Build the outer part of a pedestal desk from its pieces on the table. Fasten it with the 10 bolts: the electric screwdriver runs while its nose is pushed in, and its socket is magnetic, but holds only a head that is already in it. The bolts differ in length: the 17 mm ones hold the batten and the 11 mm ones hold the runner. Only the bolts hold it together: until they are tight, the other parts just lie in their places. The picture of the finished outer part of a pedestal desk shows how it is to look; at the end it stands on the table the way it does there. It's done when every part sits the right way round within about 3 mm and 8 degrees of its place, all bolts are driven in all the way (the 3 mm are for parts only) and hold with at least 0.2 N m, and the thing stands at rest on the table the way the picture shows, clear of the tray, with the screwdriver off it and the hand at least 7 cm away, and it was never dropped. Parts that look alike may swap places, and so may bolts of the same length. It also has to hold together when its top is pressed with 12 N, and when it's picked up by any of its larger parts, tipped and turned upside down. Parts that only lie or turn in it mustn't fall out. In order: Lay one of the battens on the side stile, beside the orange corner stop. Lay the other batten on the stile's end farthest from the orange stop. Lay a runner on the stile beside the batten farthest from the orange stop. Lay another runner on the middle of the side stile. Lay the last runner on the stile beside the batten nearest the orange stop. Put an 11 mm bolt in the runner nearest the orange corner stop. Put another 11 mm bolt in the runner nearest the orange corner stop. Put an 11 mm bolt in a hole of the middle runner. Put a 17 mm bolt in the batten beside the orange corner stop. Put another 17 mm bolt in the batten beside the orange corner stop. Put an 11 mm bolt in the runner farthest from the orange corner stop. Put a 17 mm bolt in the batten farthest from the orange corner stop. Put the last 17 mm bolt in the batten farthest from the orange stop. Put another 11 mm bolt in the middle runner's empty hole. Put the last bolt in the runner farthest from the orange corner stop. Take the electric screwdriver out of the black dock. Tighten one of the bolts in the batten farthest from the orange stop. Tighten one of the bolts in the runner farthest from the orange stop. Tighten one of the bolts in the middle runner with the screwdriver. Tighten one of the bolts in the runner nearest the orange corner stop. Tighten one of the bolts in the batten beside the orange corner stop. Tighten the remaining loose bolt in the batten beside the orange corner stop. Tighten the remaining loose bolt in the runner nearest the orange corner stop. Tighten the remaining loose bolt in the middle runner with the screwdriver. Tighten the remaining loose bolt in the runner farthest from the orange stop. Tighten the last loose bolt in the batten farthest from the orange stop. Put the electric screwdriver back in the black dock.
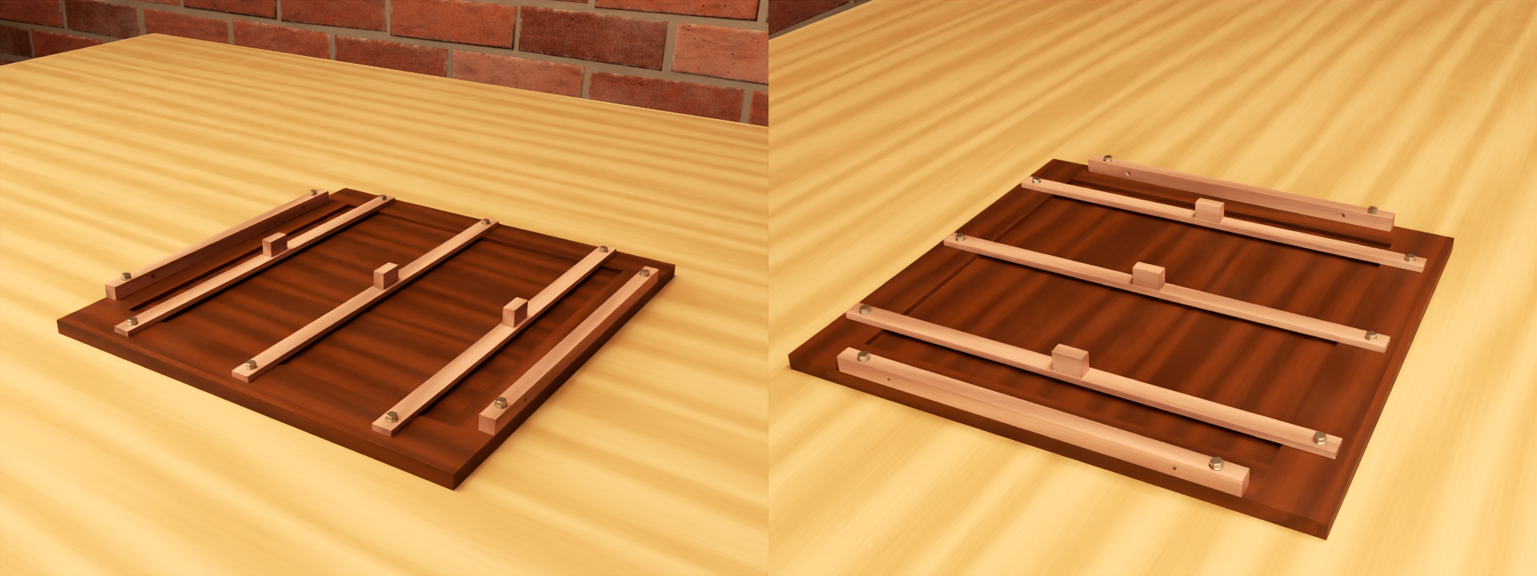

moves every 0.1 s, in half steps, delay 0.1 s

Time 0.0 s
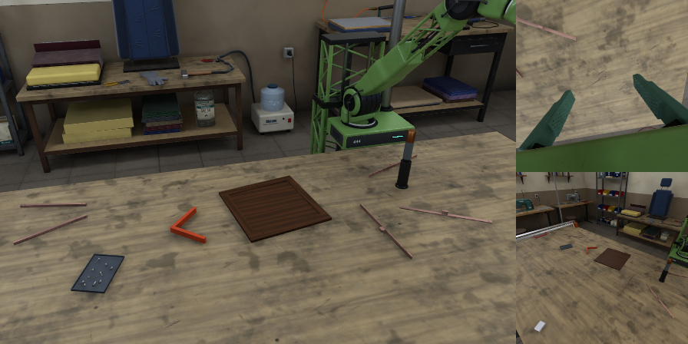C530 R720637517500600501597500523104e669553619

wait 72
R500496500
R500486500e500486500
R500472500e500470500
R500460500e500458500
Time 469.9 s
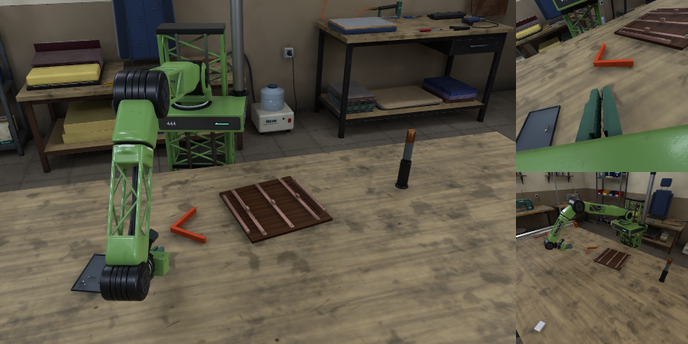C530 R429698487510538592599501489006e425593513

B480571487
B479572487
B478572486
B477572486
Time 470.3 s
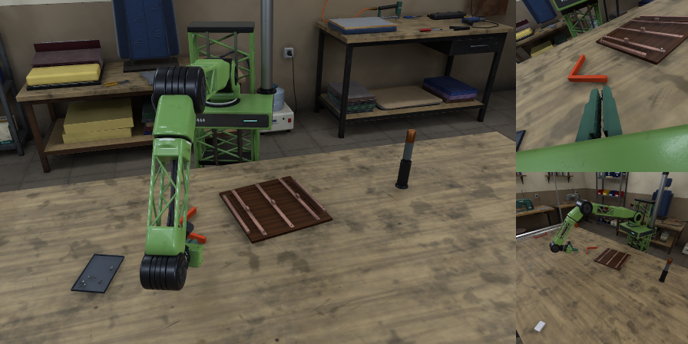C530 R452698495514539591599501485006e449593520

B477571487
B477570487
B477568487
B476566487
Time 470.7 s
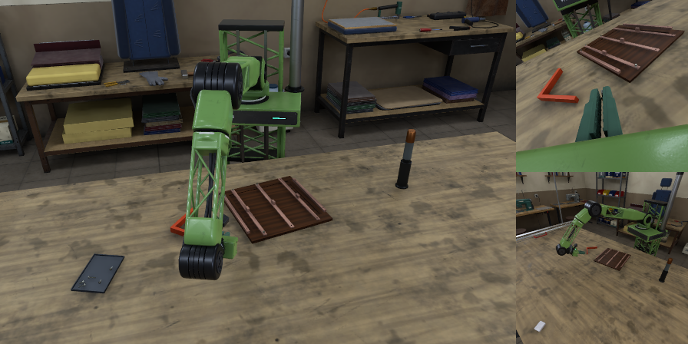C530 R475698503517539591598501481006e473593529

B476564488
B477562488
B477558489
B478555490
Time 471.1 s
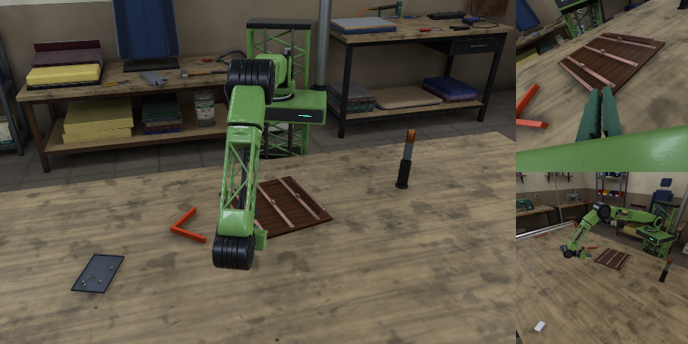C530 R496698511521539590597501477006e495593536

B480551490
B480547491
B481543491
B483539492
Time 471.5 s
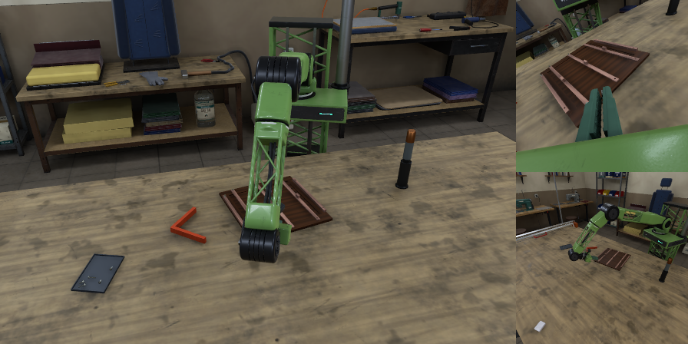C530 R513698517523538589597501474006e512593543

B485534493
B487529495
B489524496
B491520496
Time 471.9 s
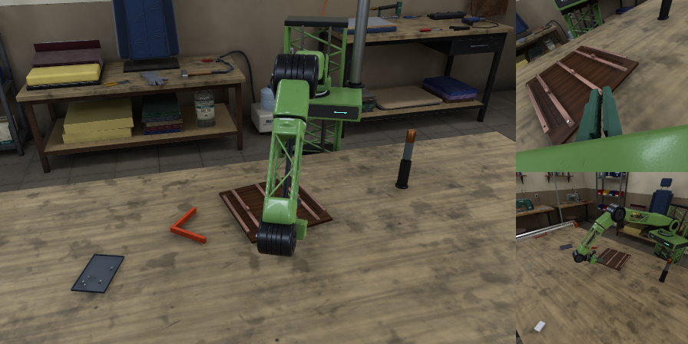C530 R524698522525539589596501472006e525593548

B494515497
B496509498
hold
hold
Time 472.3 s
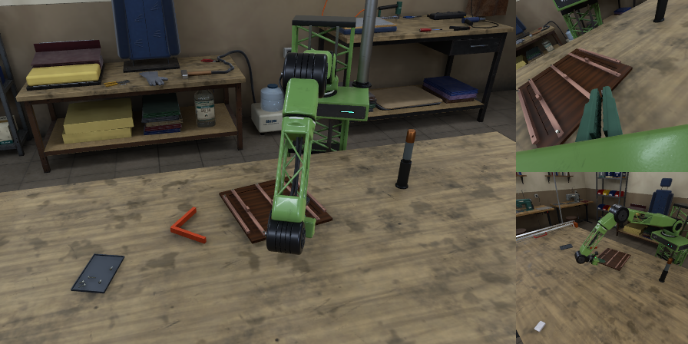C530 R530698524526539589596501472006e530593549

hold
hold
hold
hold
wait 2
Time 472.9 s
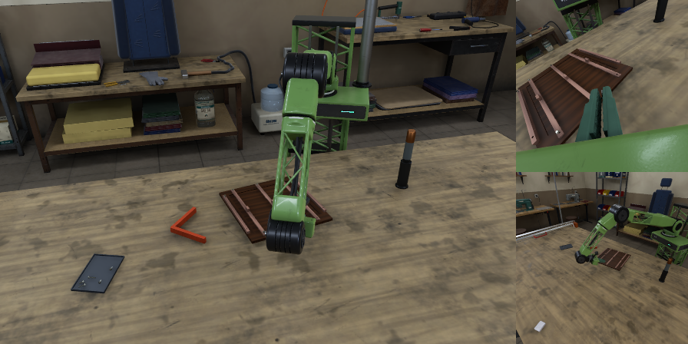C530 R530698524526539589596501471006e530593549

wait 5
R496500501496494495500
R489502502492488491500
R477502504485478483500
R467504505479468476500
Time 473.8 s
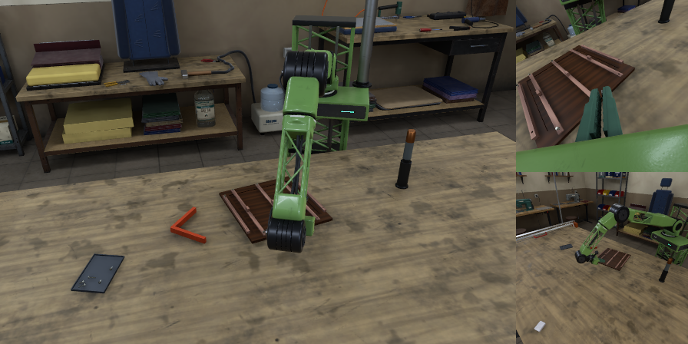C530 R528699524522541588597496477006e530592550

R458504507472458471500
R454506506469452468500
R453506504470450465500
R452508503470450465500
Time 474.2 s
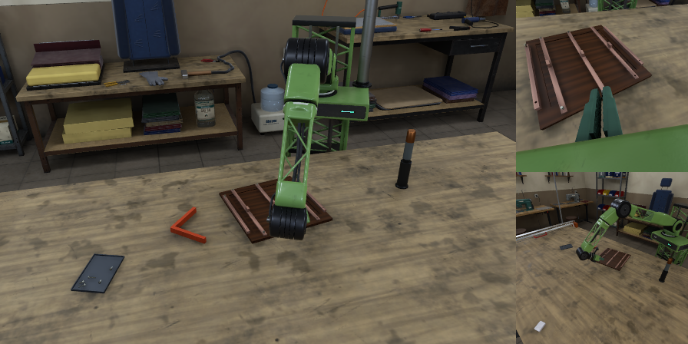C530 R519700526506555583595472511006e531584552

R454506503468452467500
R456504501468452467500
R457506500470450465500
R457506500468450464500
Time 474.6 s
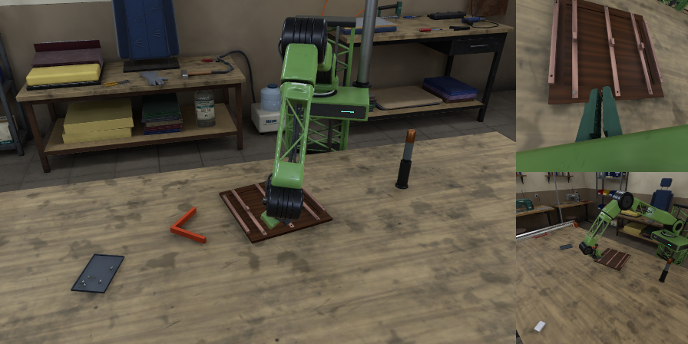C530 R509701526495572569575457550006e529571557

R459504502468452464500
R460504500468452464500
R463504498470452465500
R465504499470452465500
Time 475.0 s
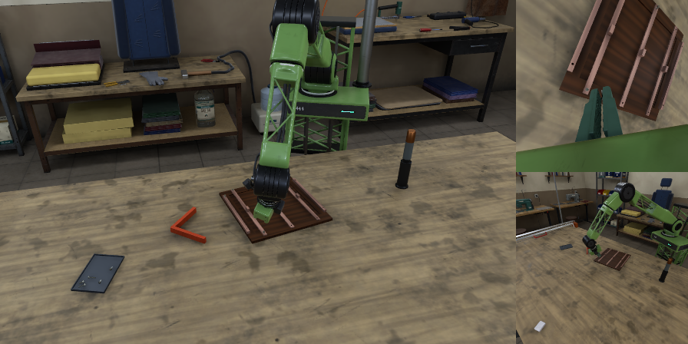C530 R501703526495587549538456582006e524558565

R469502501470454465500
R469500501471456467500
R470500499474458470500
R472500498475460471500
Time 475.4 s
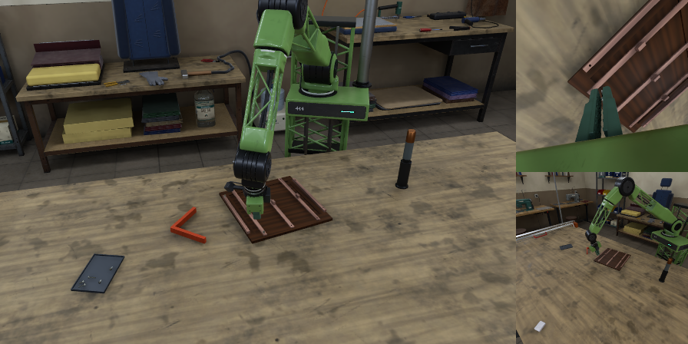C530 R494703526505596529499471596006e515550572

R473500500475462471500
R476502503476464473500
R480510502479470479500
R487518501484478485500
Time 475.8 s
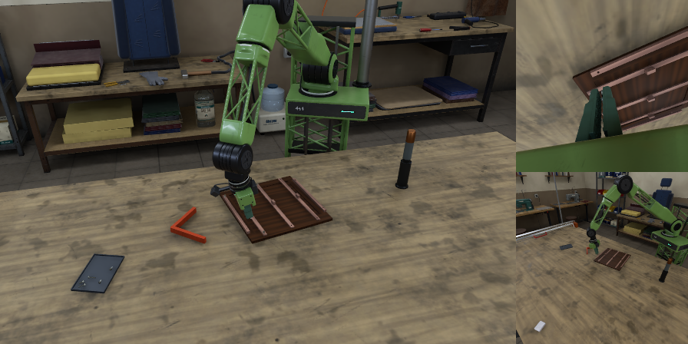C530 R489703526518597515469492595006e505547578

R492520499491486489500
R497516500
R500512500499498498500
hold
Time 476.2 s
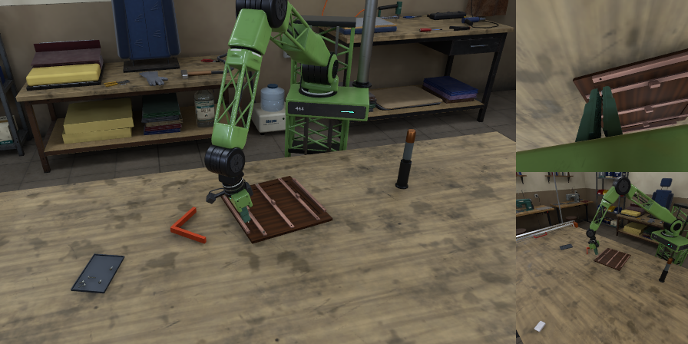C530 R488707526523597511460499592006e500550578

hold
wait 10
R499502498
R499504498
R497508500
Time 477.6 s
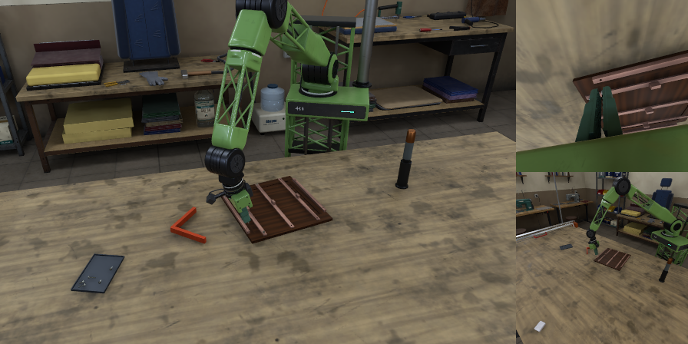C530 R487708526523597510460500592006e500550578

R496510498
R496510498
R497510497
R497510497
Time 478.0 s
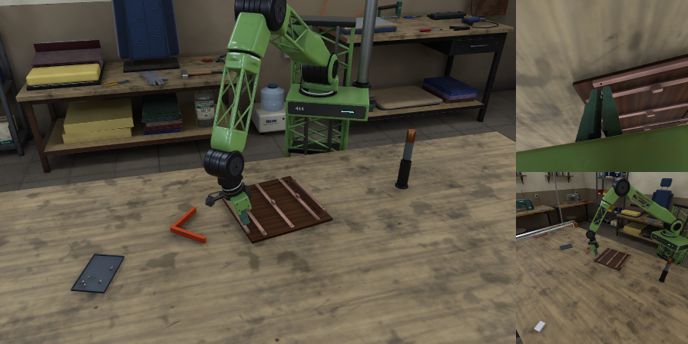C530 R487710526523597510460500592006e499552577

R496512498
R497510500
R499508498
R499506498
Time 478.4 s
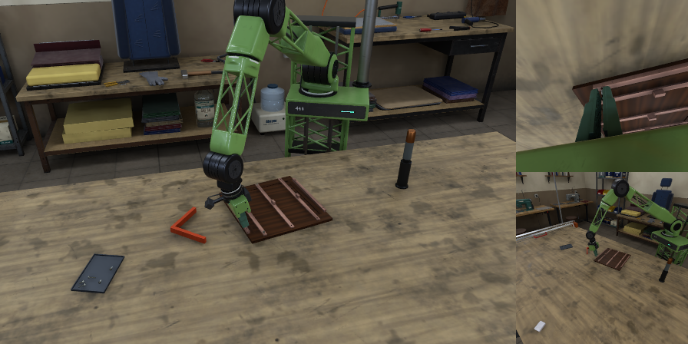C530 R486712526523597510460500592006e498554576

R500506500
R500504500
R500504500
R500506500501500502500
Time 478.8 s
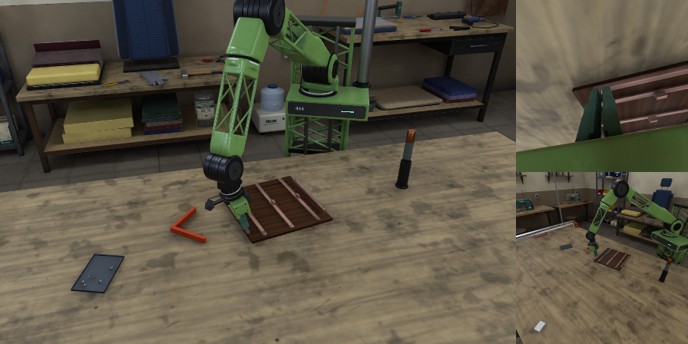C530 R486713525523597510460500592006e498555576

R500508500504500502500
R500508500507500502500
R500508500
R501508502505502503500
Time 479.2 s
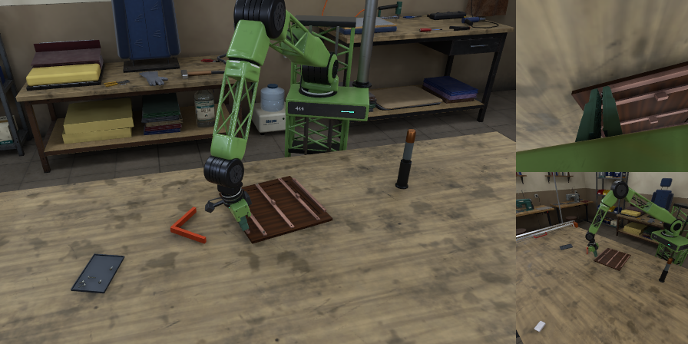C530 R486715525522597514460496592006e498556575

R501508502
R500506500504500502500
R500500500500500500500
hold
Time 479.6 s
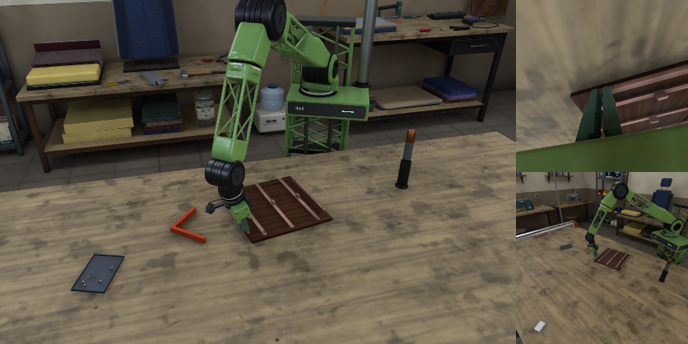C530 R486715526521596516461493592006e499558574

hold
hold
hold
hold
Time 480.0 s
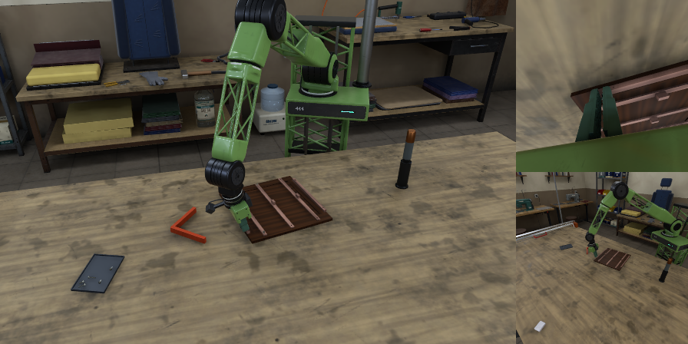C530 R486715526521597515461494592006e499558574

R500500500500500500514
R500500500500498500507
hold
hold
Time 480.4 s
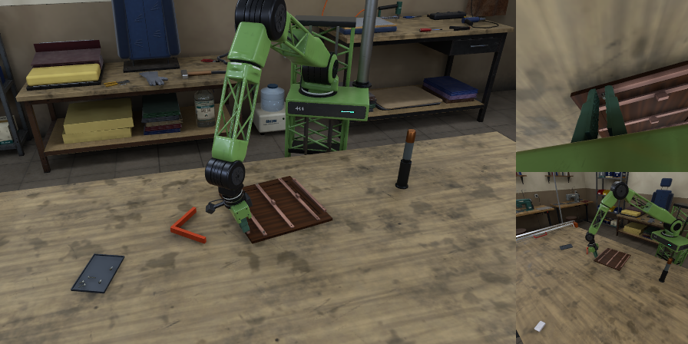C530 R486715526521597516460494592013e499558574

hold
R500500500498500501500
R500500500495500507500
R501500502491500514500
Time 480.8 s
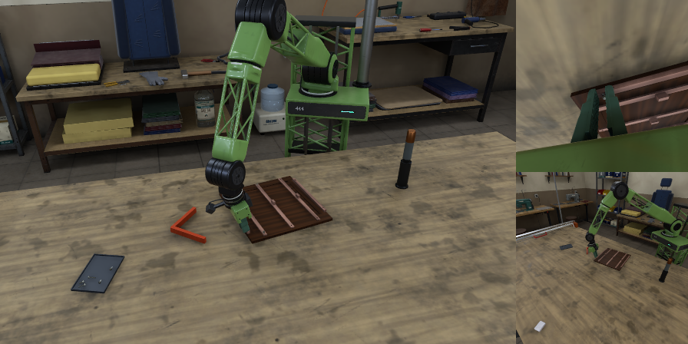C530 R486715526520597515460494592013e499557574

R504500502487500519500
R503500500484500522500
R501500502484500522500
R501500502488500516500
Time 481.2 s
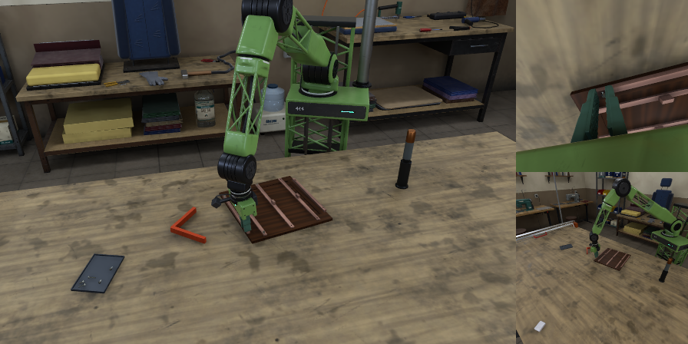C530 R487716526506600505461498592013e504552575

R502500499491498511500
hold
R500498500
hold
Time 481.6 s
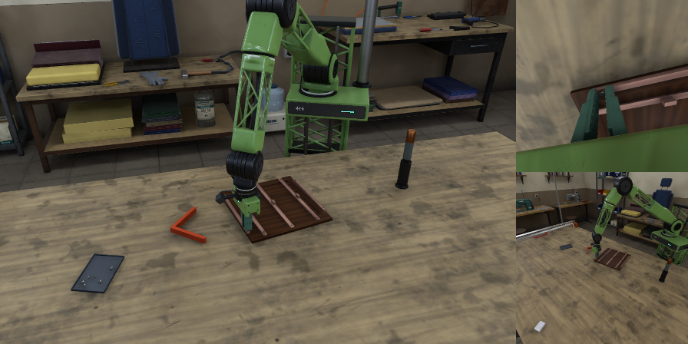C530 R487715526500600500460500592013e507549575

R500500500500500500487
hold
hold
hold
R500500500500496500500
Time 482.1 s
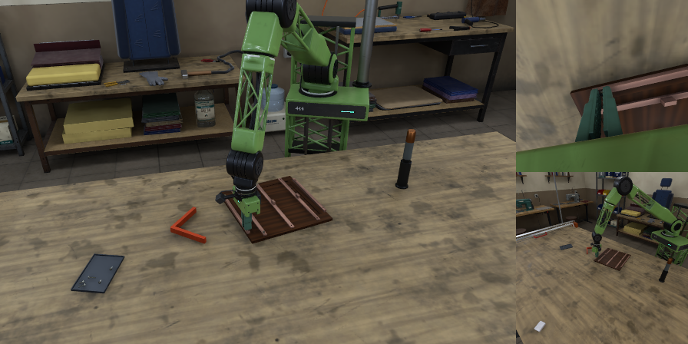C530 R487715526500600500460500592006e507549576

R500500500498480501500
R500500500498468501500
R500500500500464503500
R500502500501468502500
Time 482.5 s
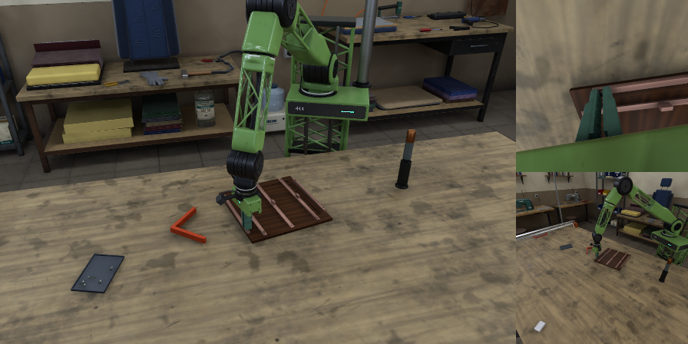C530 R487715526499600499449500586006e507549576

R500502500500482500500
R500504500
R503504500
hold
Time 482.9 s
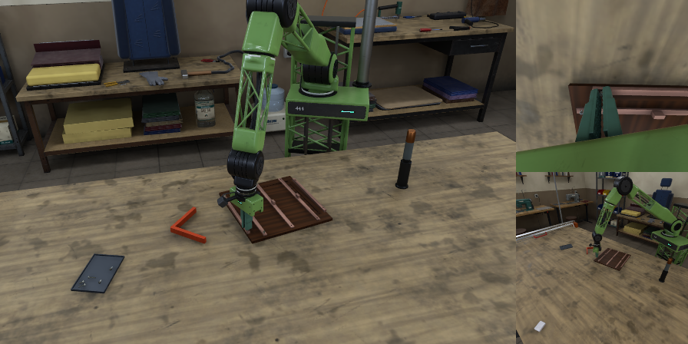C530 R487715526499600499436500577006e507549575

R501504502
R500504503
hold
R498504501
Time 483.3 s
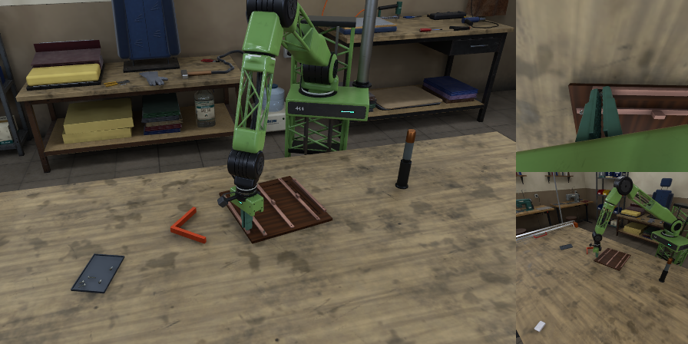C530 R487715526499600499436500577006e507549576

R499504498
hold
R502504499
hold
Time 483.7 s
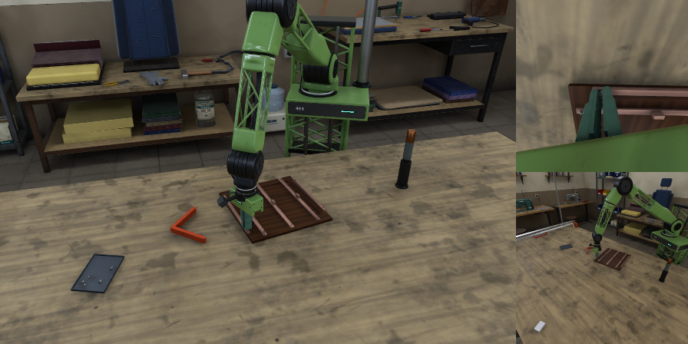C530 R487715526499600499436500577006e507549576

R503504500
hold
hold
hold
